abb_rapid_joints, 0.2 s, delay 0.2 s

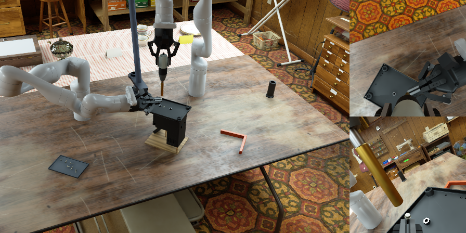R joints -49 73 -76 119 -20 29 82, 398 -65 246, -11 97 -21, 88 0 -47, 2. L joints 47 16 -8 64 12 85 146, 404 -40 445, 27 -10 -96, -34 -94 0, 36. Camera 1738 -633 1211, -73 36 -58, 41 91 5
T_ROB_R: MoveAbsJ [-48.8,73.2,-75.7,119.5,-20.3,29.4,81.5], vmax, fine, tool0;
T_ROB_R: g_MoveTo 1.7;
T_ROB_L: MoveAbsJ [46.6,16.4,-8.4,64.5,11.6,85.2,146.1], vmax, fine, tool0;
T_ROB_L: g_MoveTo 36.2;

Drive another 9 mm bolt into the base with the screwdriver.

T_ROB_R: g_MoveTo 0.0;
T_ROB_L: MoveAbsJ [46.5,15.9,-8.7,68.1,11.7,82.1,145.3], vmax, fine, tool0;
T_ROB_L: g_MoveTo 0.3;
